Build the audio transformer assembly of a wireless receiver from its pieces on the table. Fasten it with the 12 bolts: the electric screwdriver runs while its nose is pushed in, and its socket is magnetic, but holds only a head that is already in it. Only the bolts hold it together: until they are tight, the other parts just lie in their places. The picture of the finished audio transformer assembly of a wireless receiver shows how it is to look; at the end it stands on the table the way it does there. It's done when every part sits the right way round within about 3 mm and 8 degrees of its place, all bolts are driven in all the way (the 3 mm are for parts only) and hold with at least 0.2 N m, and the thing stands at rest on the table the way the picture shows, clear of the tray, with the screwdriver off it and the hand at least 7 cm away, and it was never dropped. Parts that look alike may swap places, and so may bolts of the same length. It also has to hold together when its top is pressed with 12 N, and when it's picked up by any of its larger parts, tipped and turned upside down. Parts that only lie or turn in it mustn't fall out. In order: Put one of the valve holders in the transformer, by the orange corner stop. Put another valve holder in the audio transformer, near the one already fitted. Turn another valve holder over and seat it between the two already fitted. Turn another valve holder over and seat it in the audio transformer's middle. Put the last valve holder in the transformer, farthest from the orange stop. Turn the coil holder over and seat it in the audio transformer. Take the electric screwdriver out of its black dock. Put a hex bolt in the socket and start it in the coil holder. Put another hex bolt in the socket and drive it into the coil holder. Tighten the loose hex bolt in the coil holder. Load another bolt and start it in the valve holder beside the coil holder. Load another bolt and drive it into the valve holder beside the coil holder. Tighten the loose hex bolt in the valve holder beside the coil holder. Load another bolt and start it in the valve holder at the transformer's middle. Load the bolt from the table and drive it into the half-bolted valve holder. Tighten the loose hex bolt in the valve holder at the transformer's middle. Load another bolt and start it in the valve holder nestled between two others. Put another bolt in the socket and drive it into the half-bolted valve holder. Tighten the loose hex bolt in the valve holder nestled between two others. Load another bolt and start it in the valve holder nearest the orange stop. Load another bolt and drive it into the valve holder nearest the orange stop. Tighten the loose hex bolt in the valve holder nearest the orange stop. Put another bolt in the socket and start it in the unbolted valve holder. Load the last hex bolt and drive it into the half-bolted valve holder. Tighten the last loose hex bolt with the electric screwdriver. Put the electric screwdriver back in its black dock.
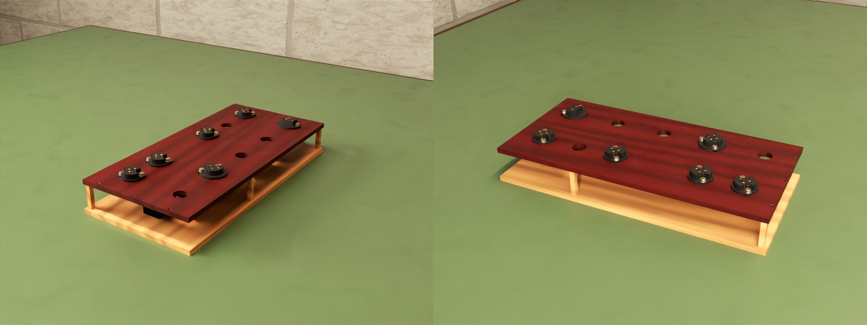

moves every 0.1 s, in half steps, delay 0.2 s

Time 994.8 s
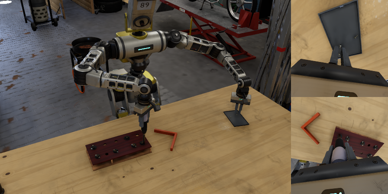C534 R495716516498600501442500419034e425653530 L640756594500600501405500530010e610678656

R498486505499490498500
R498482505
R498474505
R497470504
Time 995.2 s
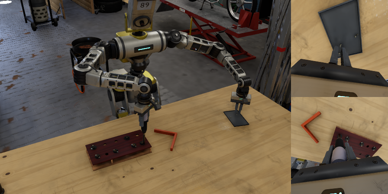C534 R495715516498600501447500415034e425653530 L640756594500600501405500530010e610678656

R497468504500502500500
R497470504500506500500
R498476505500508500500
R498482505498508501500
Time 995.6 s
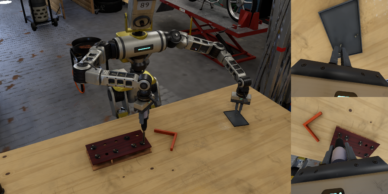C534 R495710516499600501447500415034e425651530 L640756594500600501405500530010e610678656

R498486505497506499500
hold
hold
R498494505500500500500
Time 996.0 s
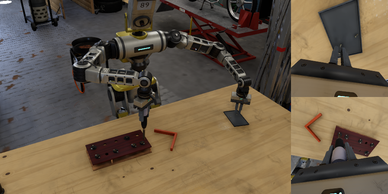C534 R495707516498600501442500418034e425650530 L640756594500600501405500530010e610678656

hold
hold
R496496504
hold
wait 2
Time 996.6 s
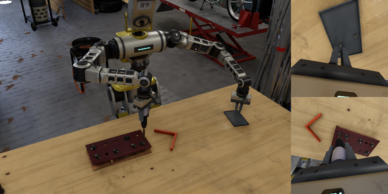C534 R495707516498600501442500418034e425650530 L640756594500600501405500530010e610678656

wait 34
L497496504499500498503
L497498504499496498500
L497502504500494500495
L496508502500494500500
L496510502
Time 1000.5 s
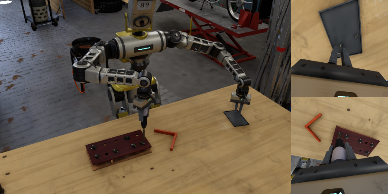C534 R495707516498600501442500418034e425650530 L640756594501600501404501529013e610678656

L497508504498498501500
L497504504
L497500504
hold
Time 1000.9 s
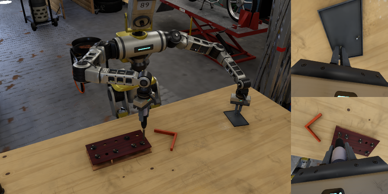C534 R495707516498600501442500418034e425650530 L640759594500600501403500526007e609679655

hold
hold
hold
hold
hold
hold
L499496503
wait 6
L497496504499500498493
hold
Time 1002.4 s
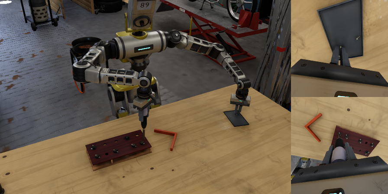C534 R495707516498600501442500418034e425650530 L640759594500600500403500526007e609680655

hold
hold
hold
R504488509 L499492503
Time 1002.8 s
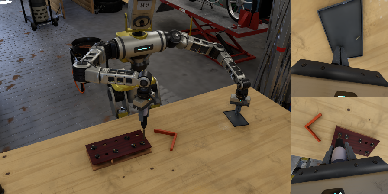C534 R495707516498600501442500418034e425650530 L640759594501600500403500526002e609680655

R512484514 L499486503
R524474526 L496474502498500501500
R539466537 L489464501499502503500
R554456545 L474456493496504506500
R564450551 L458456483494508510500
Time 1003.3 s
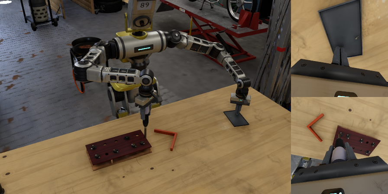C534 R498705518499600501442500418034e427649530 L639757594500600500403500526002e610679656

R557456547 L438464471491512518500
R545468540 L420474462488516521500
R527480527 L409480456484518526500
R513488516 L402484457482518527500
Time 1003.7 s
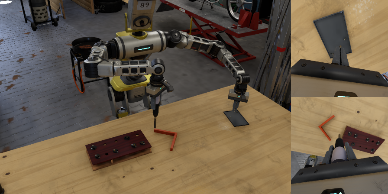C534 R511696528498600501442500418034e439644530 L631749589492600497405493532002e610676657

R504494509 L396488454480518528500
L393490451479520526500
L394490450479520526500
L394488450478518527500
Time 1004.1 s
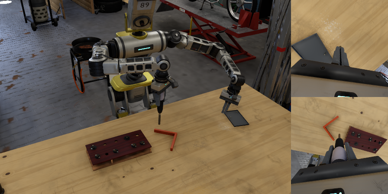C534 R515695531498600501442500418034e444643530 L610746579472595487413481546002e610679655

L396484449477516525500
L398482448474516524500
L399484450474516524500
L397486451474516524500
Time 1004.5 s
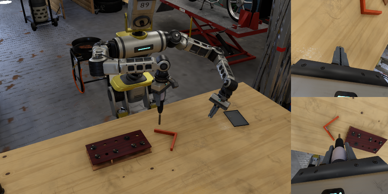C534 R515695531499600501442500418034e444643530 L588744567452585478425473561002e608685650

L396484454473514522500
L399480455471514523500
L401480454471512523500
L400484452471510522500
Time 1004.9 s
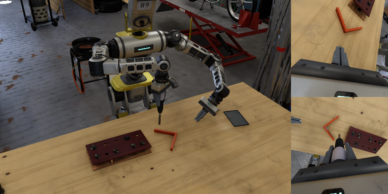C534 R515695531498600501442500418034e444643530 L566742555435570470438474574002e603693644

L400484452471510522500
L402480453471510522500
L403478455468508521500
L406480455468506521500
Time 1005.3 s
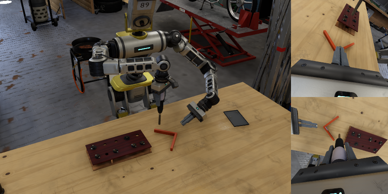C534 R515695531498600501442500418034e444643530 L544739544421550464449481584002e595703636

L416482462473504518500
L429486471476504514500
L447488480481502512500
L464492487488502508500
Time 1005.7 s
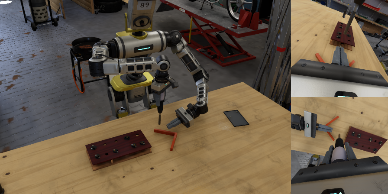C534 R515695531498600501442500418034e444643530 L524735534413529460456493590002e583713627

L479494495495500503500
hold
hold
hold
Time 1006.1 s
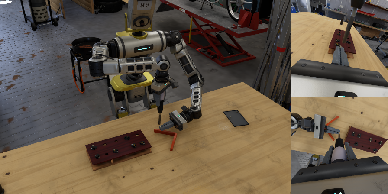C534 R515695531498600501442500418034e444643530 L516734529411519459458499591002e576716624

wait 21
L497494504
L496490504
L495486507
L493484508
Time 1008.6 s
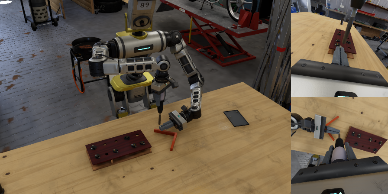C534 R515695531498600501442500418034e444643530 L516734529411519458457499590002e576716624

L495484507
L496480506
L498480505
L497480504
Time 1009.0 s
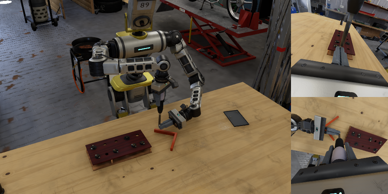C534 R515695531498600501442500418034e444643530 L515732530411519458457499590002e577716624

L496480502
L497484504
hold
hold
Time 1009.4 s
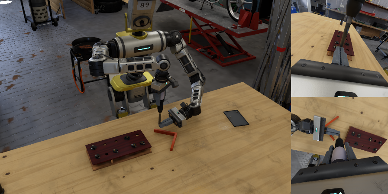C534 R515694531498600501442500418034e444643530 L515730530411520458457499590001e578715624

L497494504
L497498504
L497500504
hold
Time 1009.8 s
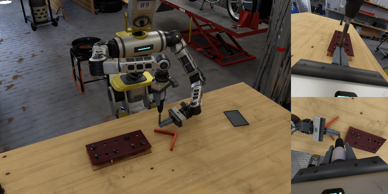C534 R515694531498600500442499419034e444643530 L515730530411520459458499591001e578715624

hold
hold
hold
hold
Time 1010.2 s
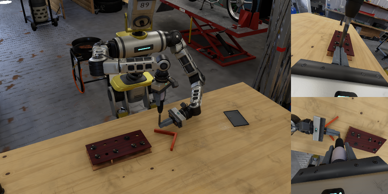C534 R515694531498600500442499418034e444643530 L515730530411520458458499591001e578715624

hold
hold
hold
hold
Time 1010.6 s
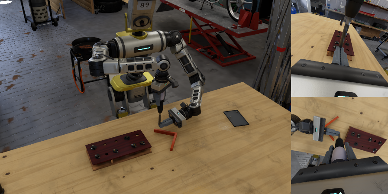C534 R515694531498600500442499418034e444643530 L515730530411520458458499591001e578715624

hold
hold
hold
hold
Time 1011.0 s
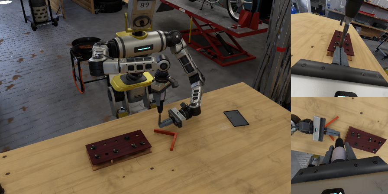C534 R515694531498600500442499418034e444643530 L515730530411520458458499591001e578715624

hold
hold
hold
hold
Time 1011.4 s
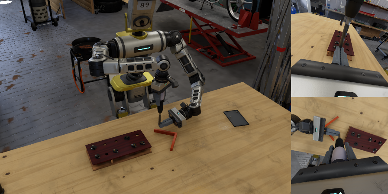C534 R515694531498600500442499418034e444643530 L515730530411520458458499591001e578715624

hold
L497496504498500501516
hold
hold
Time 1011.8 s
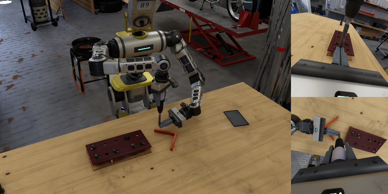C534 R515694531498600500442499418034e444643530 L515730530411520458458499591001e578715624

hold
hold
L501496506
L505494511
L519496515499500498500
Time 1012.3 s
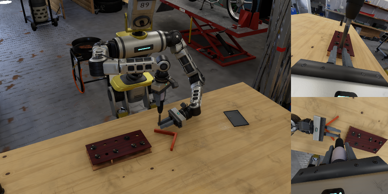C534 R515695531498600501442500418034e444644530 L515730530411519458457500591017e577715624

L535498521
R492496502 L554500527501500493500
R483498497 L568500533503502487493
R466504490 L580502543504502480500
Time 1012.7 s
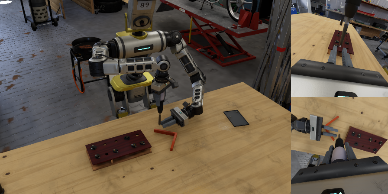C534 R515695531498600501442500418034e444643530 L519730532411519458457500590017e580715627

R452508484 L588506554505502475500
R439514481 L590510560505502470500
R430520477e434508502 L591512557506504468500
R430526477 L592512554506504468500
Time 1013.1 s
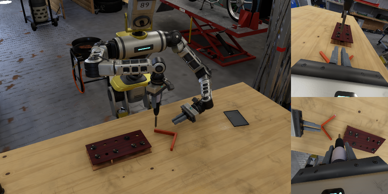C534 R509697528499600501442500418034e437645530 L537732541414533460458502591010e590709635

R439526481 L593508552506504468500
R453526488 L596508553508506467500
R467526492 L597512554508506467500
R480524496 L596512557508506467500
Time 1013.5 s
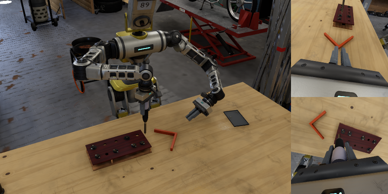C534 R495703522499600501442500418034e424648531 L557735552424554464462507592010e600699645

R490518503 L596510557508506467500
R496510504 L597508554508506467500
R496504504 L598508553510506466500
L598508553511506468500
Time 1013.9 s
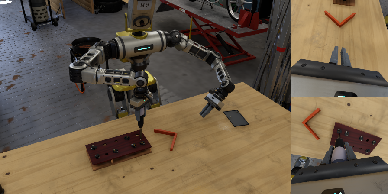C534 R491710520498600501442500418034e420651531 L579738564439574472468510594010e605690651

R498494505 L599508555511506468500
L598508558511506468500
L598508558511508468500
L598506558511508468500
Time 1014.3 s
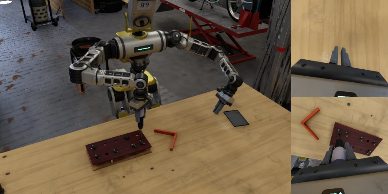C534 R491711520498600501442500418034e420652531 L601742575457588481475509596010e608683656

R496492506 L600502557511508468500
L600504557511506468500
L596510557510506470500
L579518550510506475500
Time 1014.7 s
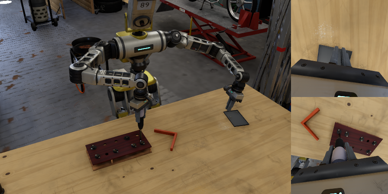C534 R491712520498600501442500418034e420652531 L623744586478597490482506598010e609678659

L560524539508506480500
L536528527506504486500
L519530520502502490500
L506524513500500496500
